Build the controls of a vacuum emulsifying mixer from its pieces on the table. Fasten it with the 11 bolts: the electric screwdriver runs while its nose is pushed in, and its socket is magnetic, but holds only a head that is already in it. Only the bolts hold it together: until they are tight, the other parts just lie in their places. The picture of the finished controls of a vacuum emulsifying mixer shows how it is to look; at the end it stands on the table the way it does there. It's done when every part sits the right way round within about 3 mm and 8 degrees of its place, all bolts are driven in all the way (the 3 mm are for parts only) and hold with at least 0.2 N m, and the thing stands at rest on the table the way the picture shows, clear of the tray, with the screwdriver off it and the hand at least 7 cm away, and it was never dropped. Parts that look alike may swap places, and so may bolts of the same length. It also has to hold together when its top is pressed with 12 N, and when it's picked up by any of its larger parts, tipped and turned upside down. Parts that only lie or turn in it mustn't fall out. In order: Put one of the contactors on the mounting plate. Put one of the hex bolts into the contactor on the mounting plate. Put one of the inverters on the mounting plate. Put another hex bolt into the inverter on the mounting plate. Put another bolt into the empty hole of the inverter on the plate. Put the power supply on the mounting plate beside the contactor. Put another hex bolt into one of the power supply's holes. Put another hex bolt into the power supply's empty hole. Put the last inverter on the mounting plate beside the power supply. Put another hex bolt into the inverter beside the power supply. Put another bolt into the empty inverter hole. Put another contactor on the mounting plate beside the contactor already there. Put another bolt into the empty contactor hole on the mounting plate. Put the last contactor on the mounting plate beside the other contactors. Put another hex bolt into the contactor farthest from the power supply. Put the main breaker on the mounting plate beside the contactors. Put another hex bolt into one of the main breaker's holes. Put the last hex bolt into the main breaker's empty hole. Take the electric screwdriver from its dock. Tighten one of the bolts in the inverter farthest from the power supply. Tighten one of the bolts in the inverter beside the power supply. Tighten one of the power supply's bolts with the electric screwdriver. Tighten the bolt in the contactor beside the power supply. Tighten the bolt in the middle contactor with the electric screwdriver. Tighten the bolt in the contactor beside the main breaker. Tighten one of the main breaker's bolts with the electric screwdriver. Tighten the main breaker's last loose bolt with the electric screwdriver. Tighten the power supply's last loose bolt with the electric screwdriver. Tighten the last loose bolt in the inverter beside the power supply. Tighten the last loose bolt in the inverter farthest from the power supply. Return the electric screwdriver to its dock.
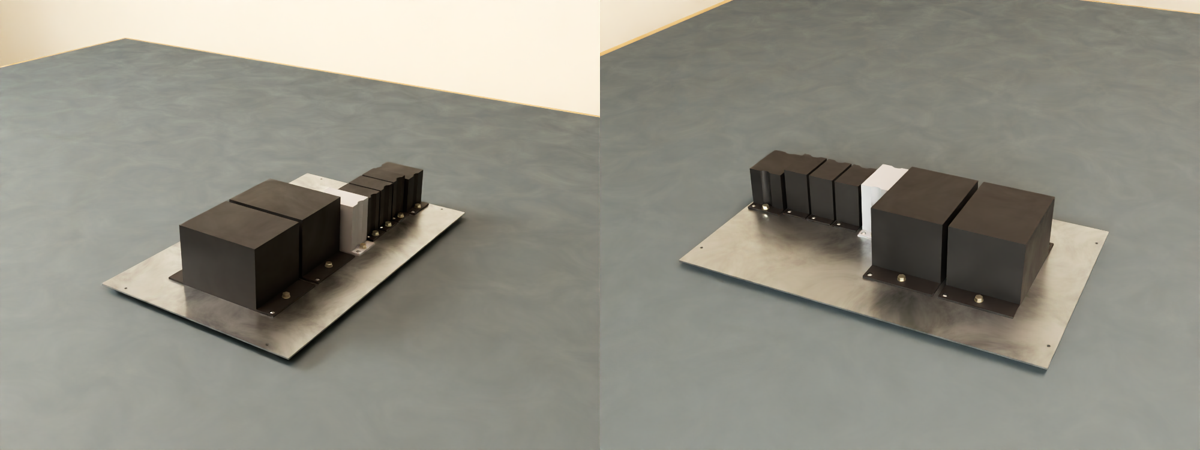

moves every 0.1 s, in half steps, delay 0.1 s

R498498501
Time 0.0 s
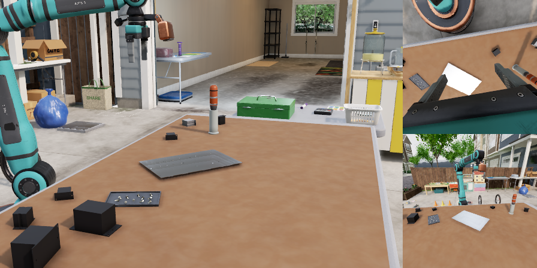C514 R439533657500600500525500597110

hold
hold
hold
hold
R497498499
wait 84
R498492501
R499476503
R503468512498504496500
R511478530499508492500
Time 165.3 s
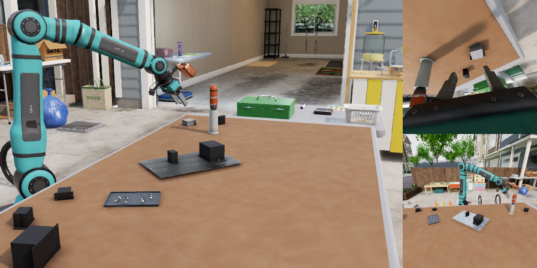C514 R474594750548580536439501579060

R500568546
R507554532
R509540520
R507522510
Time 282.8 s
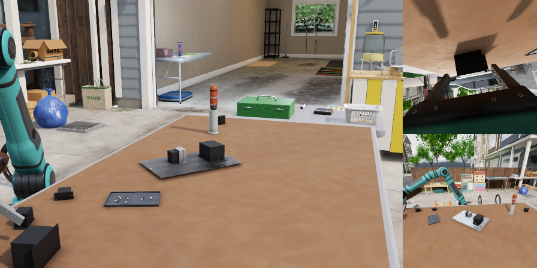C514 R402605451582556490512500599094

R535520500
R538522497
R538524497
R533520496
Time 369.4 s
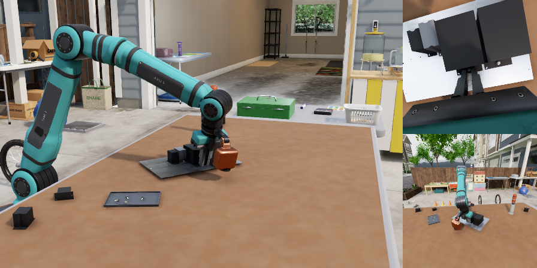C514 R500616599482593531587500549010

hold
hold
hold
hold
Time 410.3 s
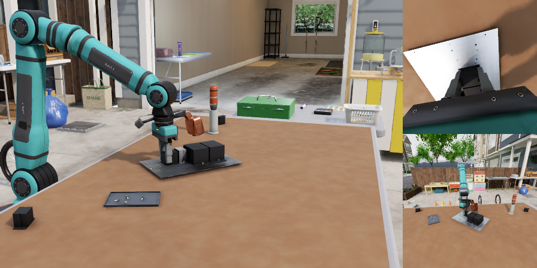C514 R468615604503600502450500587035

hold
hold
hold
R498502501500500500515
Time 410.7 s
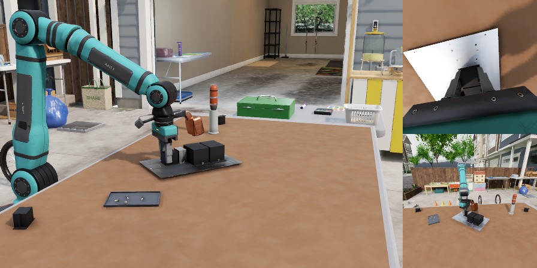C514 R468615604503600502450500587035

R498502501500500500508
hold
hold
hold
hold
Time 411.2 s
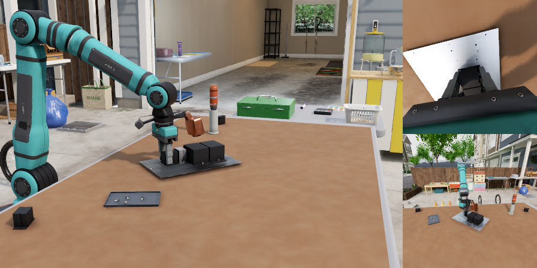C514 R468616604503600502450500587043

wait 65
R500490500
R499474498
R497458499
R496448500
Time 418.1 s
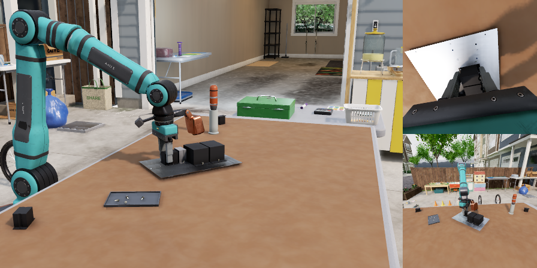C514 R468612604503600502450500587043

R495442498499502498500
R495438493501506497500
R493438484502514495500
R490448472505524491500
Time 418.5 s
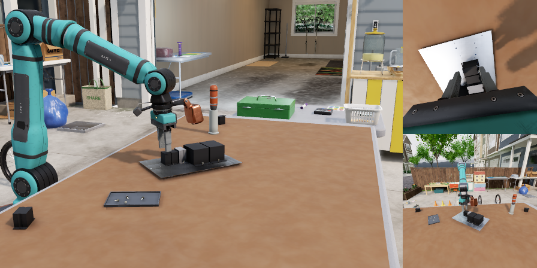C514 R467601603505600503453500589043

R486464458505530487471
R483478451504536485500
R480490445504538485500
R480498445504540485500
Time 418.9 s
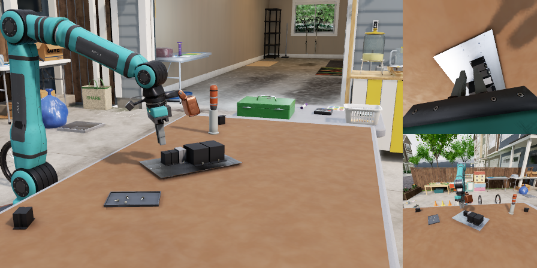C514 R464597593515599504476500597014

R480502445502540484500
R480502445501540482500
R480502445499540483500
R480502443499540483500
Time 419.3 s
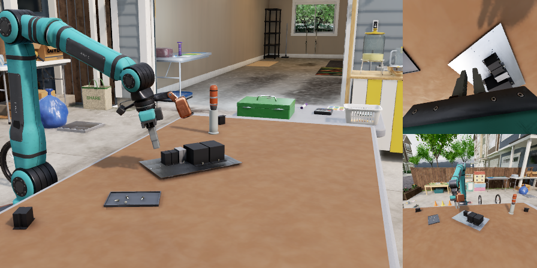C514 R461598584525597501498499600014

R481502443497540484500
R480502439495540483500
R480502439495540483500
R478500440493540484500
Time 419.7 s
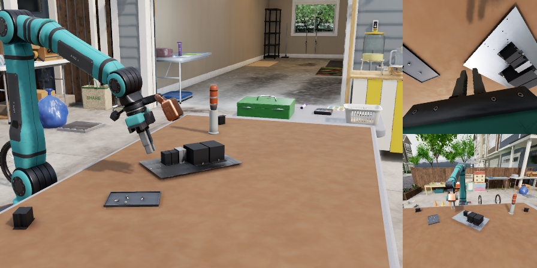C514 R458598572535593491527499596014

R476500441493540484500
R476500441492540486500
R478500440492540486500
R478500440489540485500
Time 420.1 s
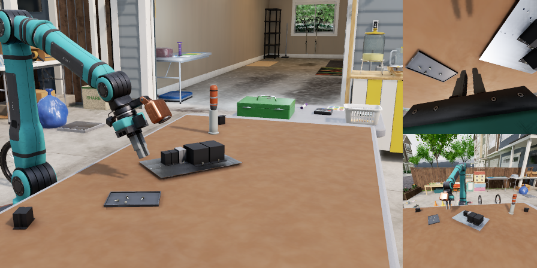C514 R454599562539590480547499588014

R478500440489540485500
R475498439487540486500
R475498439488540488500
R475498437486540489500
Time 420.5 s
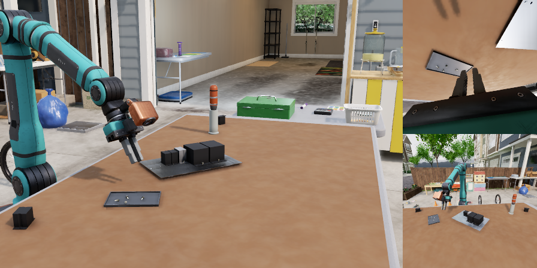C514 R450599551540584464568499573014

R475500439487538490500
R477502442485536491500
R480510445486530493500
R483522446489524496500
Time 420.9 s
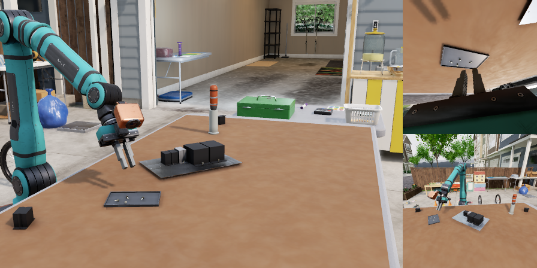C514 R446600540535579449583499556014

R488530453492516497500
R495530467495510498500
R497522484
R498512495
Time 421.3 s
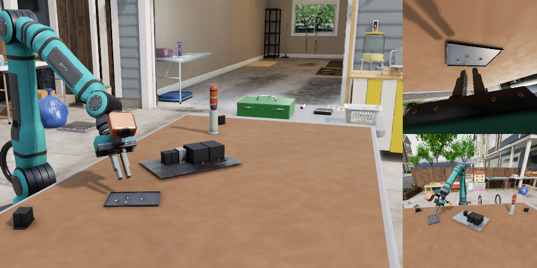C514 R445606533532576444587500550014

hold
hold
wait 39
R500498500
R502502499497500499500
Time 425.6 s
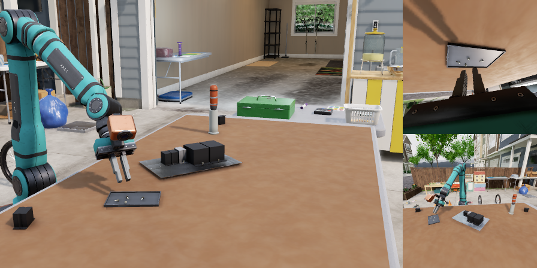C514 R445606532532576444587500550014

R503506497494500496500
R505508496491500495500
R504508494490500493500
R504508494489500496500
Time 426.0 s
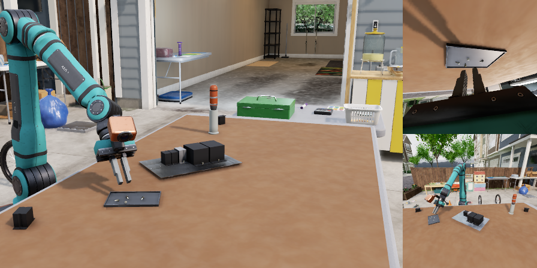C514 R446608532534573441587500550014

R502508495490500493500
R503508497491500495500
R504506498491500495500
R502506499491502495500
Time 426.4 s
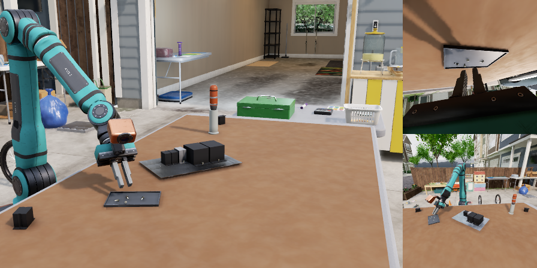C514 R447610530536569437587500550014

R501506497491502495500
R499506498491500495500
R501504497492500497500
R501504497494500496500
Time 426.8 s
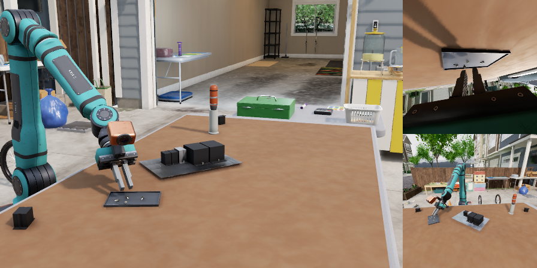C514 R447611530538564433587500549014

R502504499494500496500
R500506500494500496500
R500504500494500496500
R500504500494500496500
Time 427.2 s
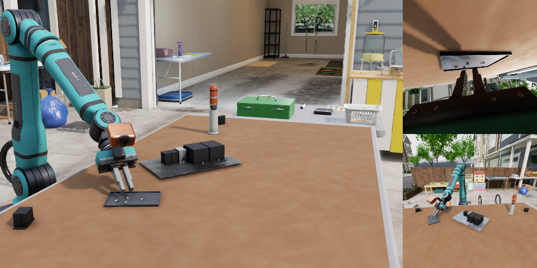C514 R448613529539561431587500549014

R500504500494500496500
R501506502
R501508502497500499500
R499508503
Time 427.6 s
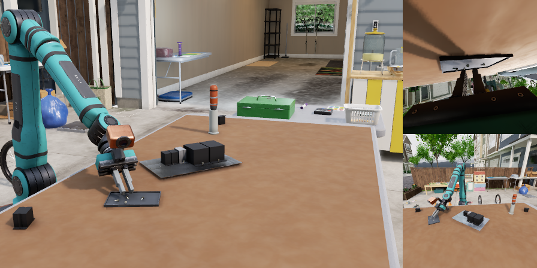C514 R448614529540558429587500549014

R498508501
R498506501
R498504501
hold
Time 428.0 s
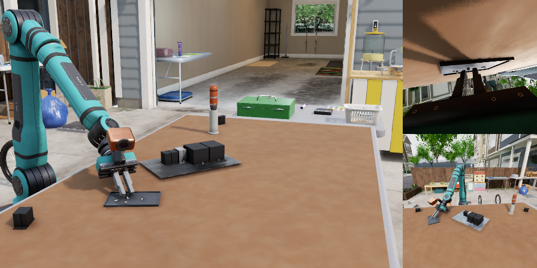C514 R448616529540558429587500549014

hold
hold
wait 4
R499498503500500500486
hold
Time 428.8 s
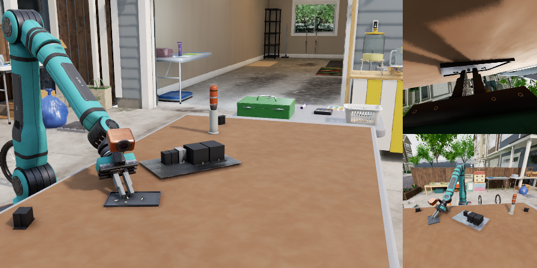C514 R448616529540558429587500549006

hold
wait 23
R498496501
R498484501
R498470501
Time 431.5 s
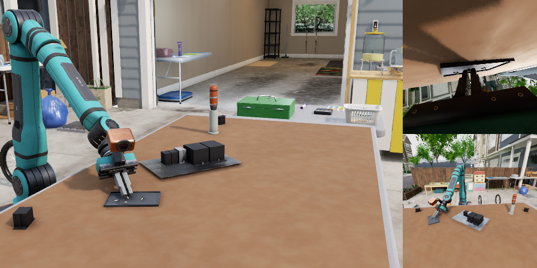C514 R448616529540558429587500549006

R500458504500498500500
R501456508503496501500
R500462511505492502500
R501470513506490504500
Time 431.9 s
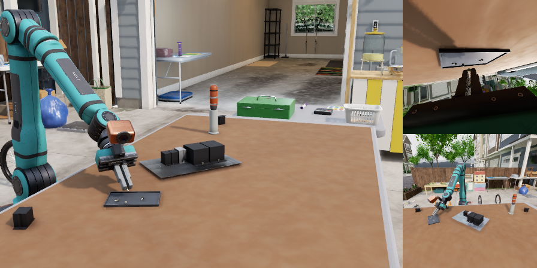C514 R448609530541559431586500551006

R501476513507488506500
R501480513509488505500
R503484512509488505500
R503486512508488503500
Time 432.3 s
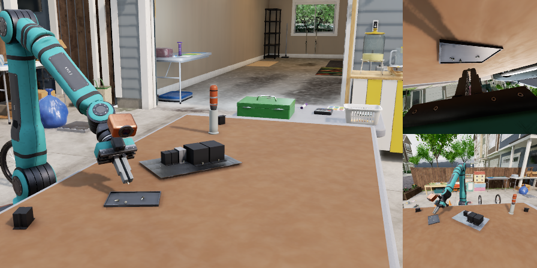C514 R448605532544565438582500558006

R501488513507488506500
R501488513507488506500
R501490513507486506500
R501490513508486508500
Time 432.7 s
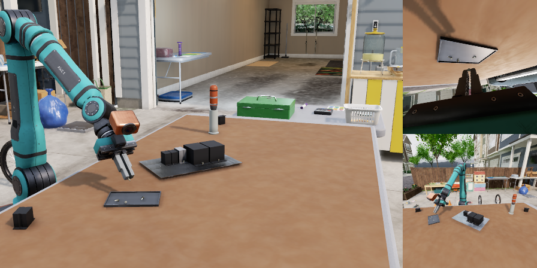C514 R449604534546568443577500563006

R502488514510484507500
R502486519510480509500
R502486525512476512500
R505484531515470515500
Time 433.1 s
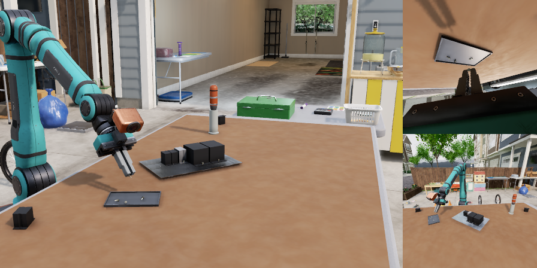C514 R449602537548574453570500572006

R506484534516466517500
R505486537517462519500
R503488538513462520500
R502490540514462522500
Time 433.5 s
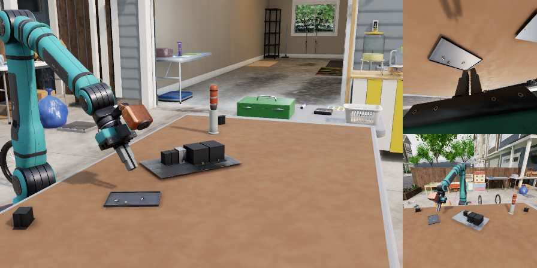C514 R450600544546585473549500587006

R502490540512462523500
R502492539510462524500
R500490539508460523500
R500490539508460523500
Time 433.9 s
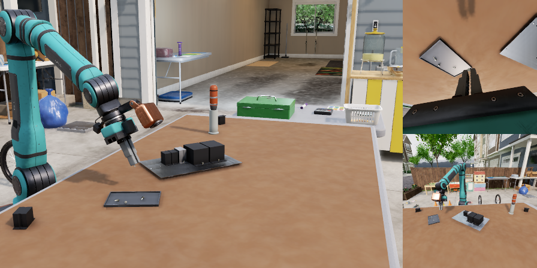C514 R451599550539591487530501595006

R501490541508460523500
R502492539506462524500
R502494539503460523500
R502494539501460523500
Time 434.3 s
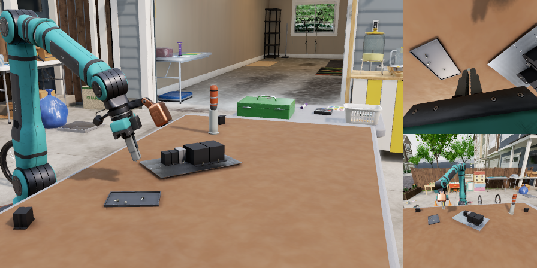C514 R451598557527596498505500600006

R500494539499460522500
R499494538499460522500
R500494539498460520500
R501494537495460519500
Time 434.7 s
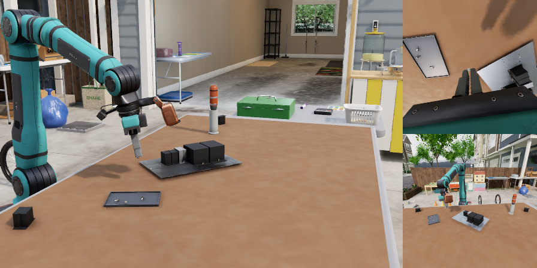C514 R451597564514599503479500598006

R502496539495460518500
R501496537495460518500
R501496537493458518500
R502496534492458517500
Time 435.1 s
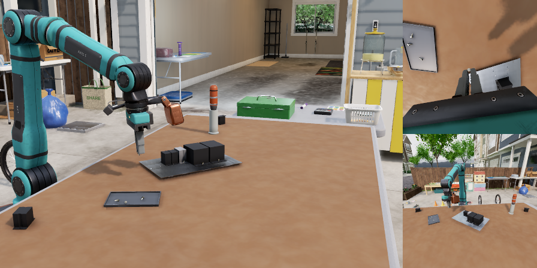C514 R452597571500600500452500588006

R504496535491458515500
R504498535490458513500
R504498535490458513500
R504498535490458511500
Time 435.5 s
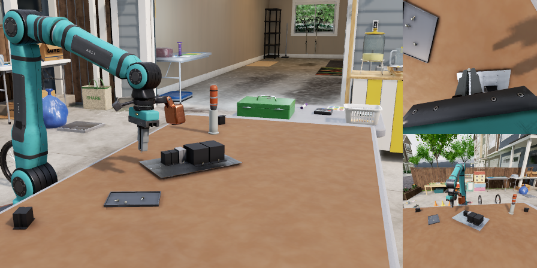C514 R453597576493600493433500574006

R507498536490458511500
R507498536491458508500
R506498534490458507500
R506498534490456507500
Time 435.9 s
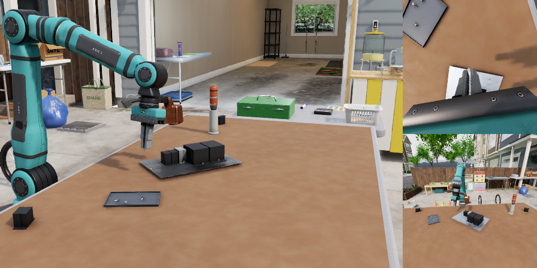C514 R454597583490598483414500550006

R506498534489456505500
R509500535489456505500
R507502536490456502500
R509504535490456502500
